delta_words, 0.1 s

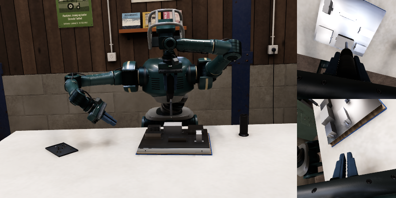R -189 415 1406, 73 66 16, -23 47 -85, 5. L 92 264 1430, -1 100 0, -100 -1 0, 33. Base. Camera 1279, -1 21 98, 100 5 0

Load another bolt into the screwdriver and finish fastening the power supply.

R left 46 down 9 near 3 tipaway 7 cw 9 tipleft 10 open 2 L right 39 down 19 away 5 cw 4 close 18 B500500500
